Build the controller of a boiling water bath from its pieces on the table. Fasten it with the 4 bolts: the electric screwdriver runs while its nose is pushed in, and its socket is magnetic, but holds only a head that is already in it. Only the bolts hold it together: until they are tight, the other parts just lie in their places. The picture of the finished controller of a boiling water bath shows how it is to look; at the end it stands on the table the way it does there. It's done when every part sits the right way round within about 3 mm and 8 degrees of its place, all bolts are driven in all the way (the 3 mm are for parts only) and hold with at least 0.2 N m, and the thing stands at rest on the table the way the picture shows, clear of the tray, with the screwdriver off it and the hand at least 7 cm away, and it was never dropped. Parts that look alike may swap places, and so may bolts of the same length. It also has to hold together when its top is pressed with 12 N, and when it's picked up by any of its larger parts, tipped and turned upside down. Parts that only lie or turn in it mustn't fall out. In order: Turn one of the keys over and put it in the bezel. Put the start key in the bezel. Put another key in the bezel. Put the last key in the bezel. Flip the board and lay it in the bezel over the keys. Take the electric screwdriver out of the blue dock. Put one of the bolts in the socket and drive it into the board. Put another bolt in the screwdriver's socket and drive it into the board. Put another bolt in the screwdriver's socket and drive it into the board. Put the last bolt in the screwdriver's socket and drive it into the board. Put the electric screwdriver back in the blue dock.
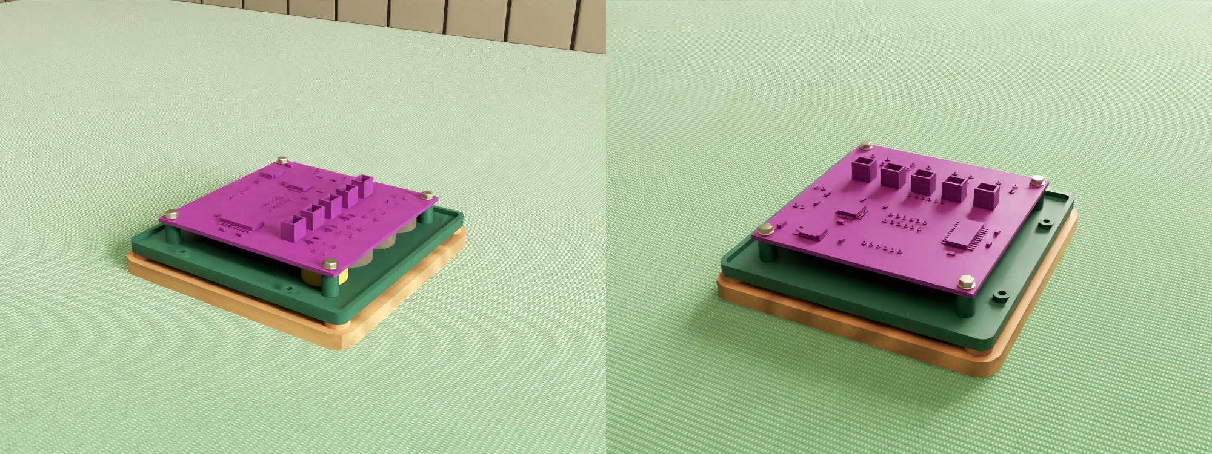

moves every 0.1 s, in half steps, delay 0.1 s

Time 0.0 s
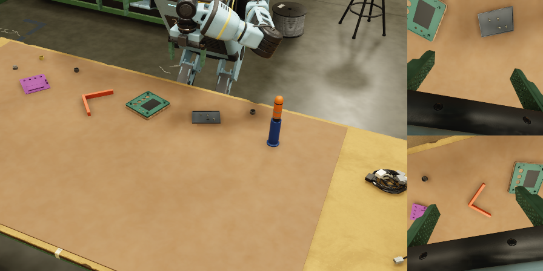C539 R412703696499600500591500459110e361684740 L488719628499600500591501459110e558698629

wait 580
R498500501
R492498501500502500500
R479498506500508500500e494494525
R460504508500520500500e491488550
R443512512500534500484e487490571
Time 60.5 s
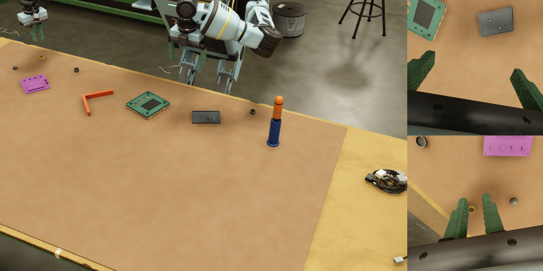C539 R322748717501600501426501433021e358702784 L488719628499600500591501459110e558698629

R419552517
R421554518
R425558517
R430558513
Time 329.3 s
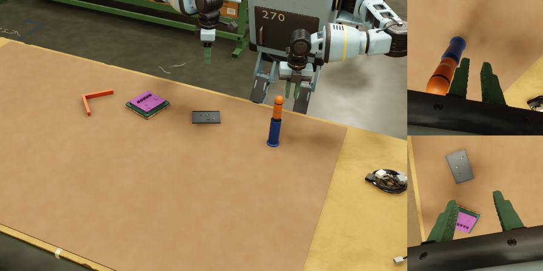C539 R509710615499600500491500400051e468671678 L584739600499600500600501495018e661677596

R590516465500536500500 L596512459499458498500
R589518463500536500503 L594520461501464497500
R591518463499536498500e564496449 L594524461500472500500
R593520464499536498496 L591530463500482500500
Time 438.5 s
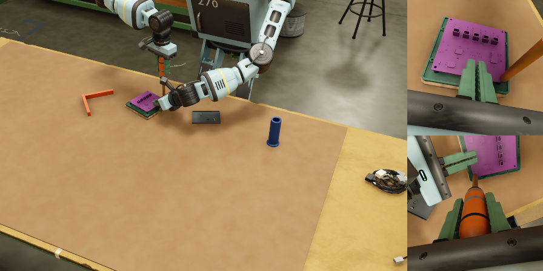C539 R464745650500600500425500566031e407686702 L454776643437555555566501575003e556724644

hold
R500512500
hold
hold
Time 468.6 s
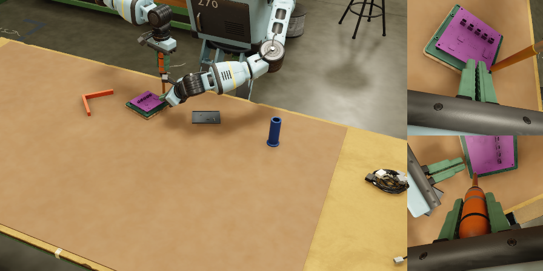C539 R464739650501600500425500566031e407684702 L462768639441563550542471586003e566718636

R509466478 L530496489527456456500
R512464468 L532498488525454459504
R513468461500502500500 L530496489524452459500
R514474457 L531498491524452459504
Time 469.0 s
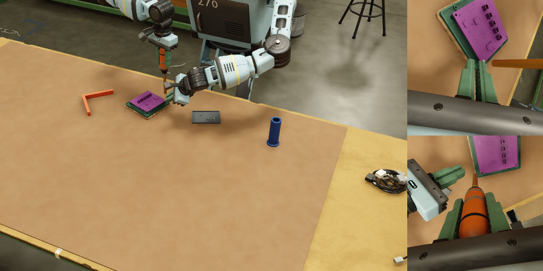C539 R466732644501600501425500566031e410680699 L469767637446572544499447585004e570709631

R515482454 L532498488524450461500
R517488453 L534500488522448462500
R517490453 L535500490520446463500
R518492455 L533500490519444463500
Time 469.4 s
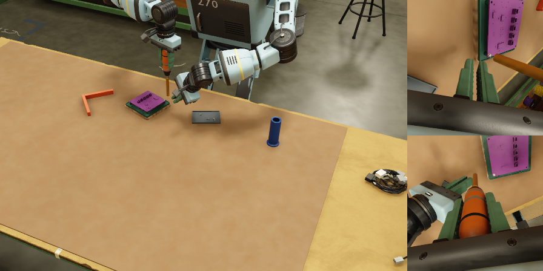C539 R469728634501600501425500567031e417678692 L476767634453579538454441566007e574702628

R516498462 L533502492519444463500
R511502471 L533504492517444466500
R506502481 L533506492516442469500
R503500490 L533506492516440469500e504462494
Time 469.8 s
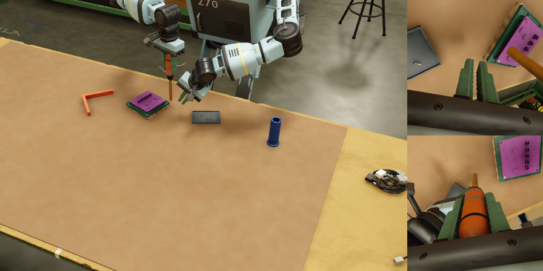C539 R472728627501600501425500567031e424678688 L483768633460586531418451531007e577695626

L531506491514440469500
L529506492511442472500
L531510493511440472500
L533508490510438475500
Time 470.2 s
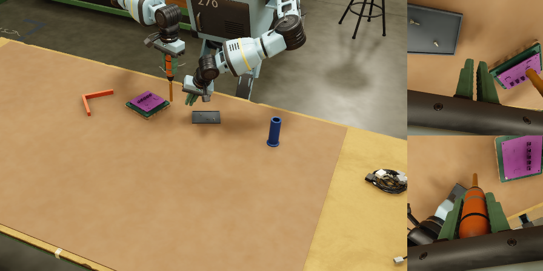C539 R473728626501600500425500567031e425678687 L490769631467591523406469487007e578687625

L535508490508438476500
L533510490506438476500
L530510493507438478500
L528514494505436479500
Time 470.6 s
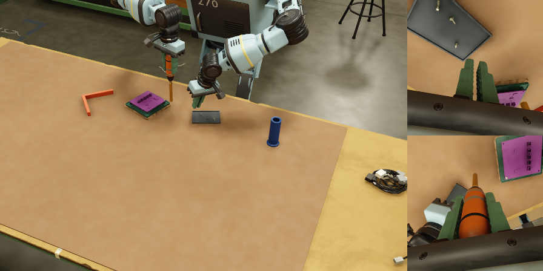C539 R473728626501600500425500567031e425678687 L497771629474595515418487444007e578682624

L527516492504436482500e487478500
L525520493502438482500
L523522492501444485500
L518526496500452487500
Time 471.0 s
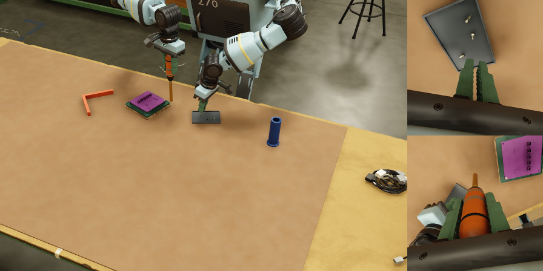C539 R472728626501600500425500567031e425678687 L502775627482598508452498413007e576678625

L514526497499466492500
L510524498501480496500e502522499
L504518501
L503512501500498500500e508520499
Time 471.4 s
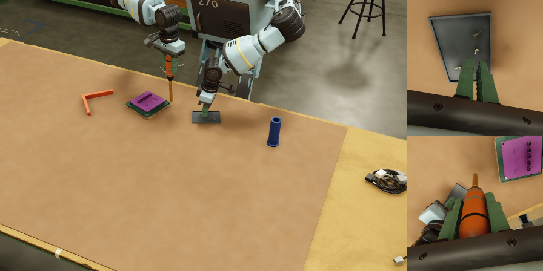C539 R472728626501600500425500567031e425678687 L505780627486599505472501404007e575680625

hold
hold
hold
hold
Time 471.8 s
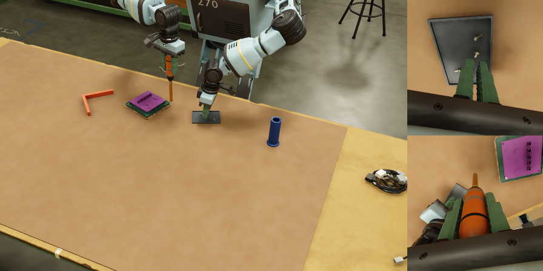C539 R472728626501600500425500567031e425678687 L505781627486599504472500404007e576682625

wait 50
L503504501500502500500
L504508501500508500500
L505510502500510500500
L503508501500508500500
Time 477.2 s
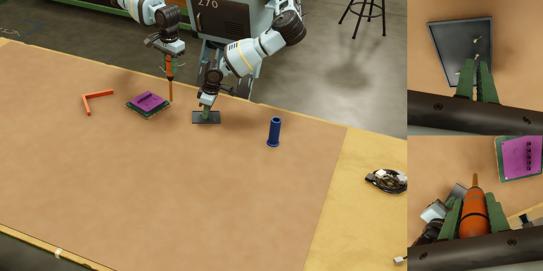C539 R472728626501600500425500567031e425678687 L506782627486599505468500405007e576683625

L503508501
L503510501
L503510501
L501510502
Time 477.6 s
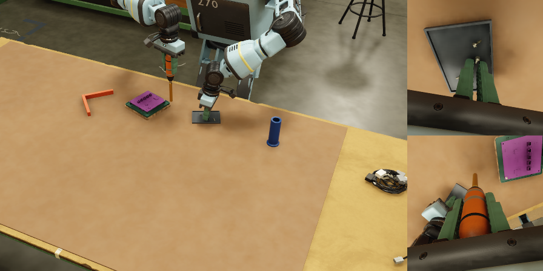C539 R472728626501600500425500567031e425678687 L506784627487599505466500406007e576684625

hold
L500500500
hold
hold
hold
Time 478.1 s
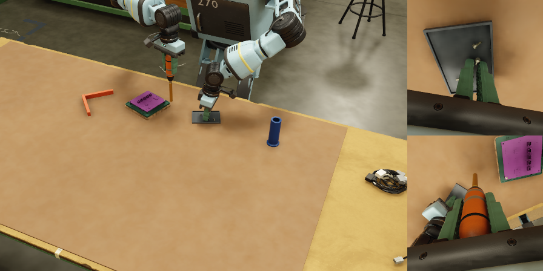C539 R473728626501600500425500567031e425678687 L506784627487599505466500406007e576685625

hold
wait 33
L498500501
hold
hold
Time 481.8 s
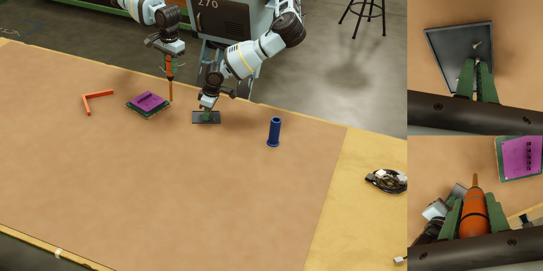C539 R473728626501600500425500567031e425678687 L506784627487599505466500406007e576685625

hold
hold
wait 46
L500500500500500500493
hold
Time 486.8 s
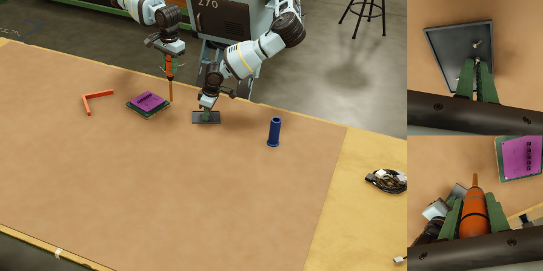C539 R473728626501600500425500567031e425678687 L506784627487599505466500406004e576685625

hold
hold
L500498500
L500490500501502502500
L497482499501510504500
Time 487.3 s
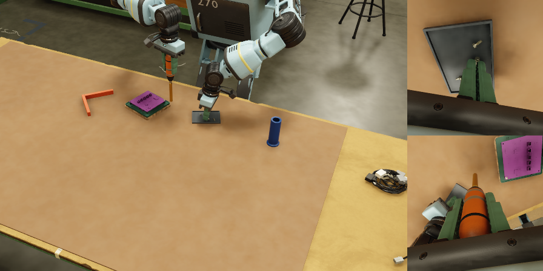C539 R472728626501600500425500567031e425678687 L506784627486599505466500406002e576685625

L493474498502524506500
L489472498502540510500
L486474497502554516500
L483482495501562521500
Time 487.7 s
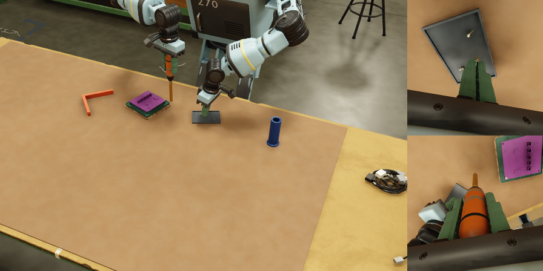C539 R472728626501600500425500567031e425678687 L504778627482598510446498416002e578683624

L482486496500564523500
L481488494497564527500
L480490497496564529500
L479494495494562530500
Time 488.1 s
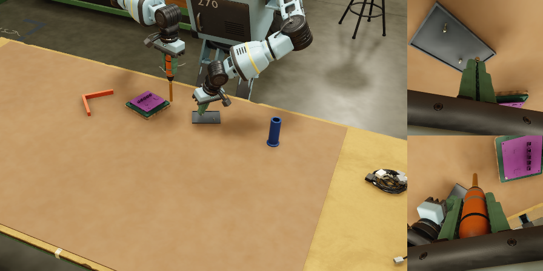C539 R472728626501600500425500567031e425678687 L500775626471594520415485450002e583687625

L477496496492562531500
L477496496490562531500
L480496497489560534500
L480496497488560536500
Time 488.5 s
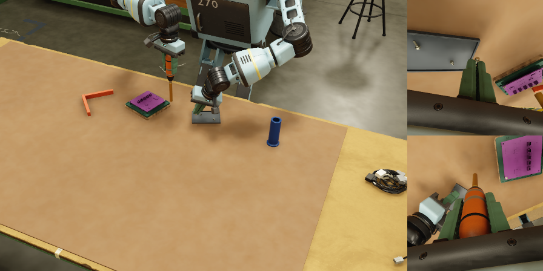C539 R472728626501600500425500567031e425678687 L495774625462588530408462493002e585695626

L477498496486558537500
L475498496484554538500
L476498498482554538500
L477498500479552542500
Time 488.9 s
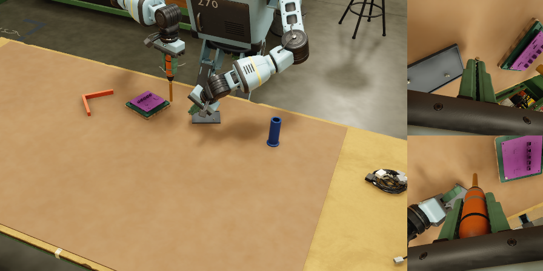C539 R472728626501600500425500567031e425678687 L491774624453580538427441534002e585703628

L478500499480552544500
L478500499478550544500
L477498500479548546500
L477498502477546547500
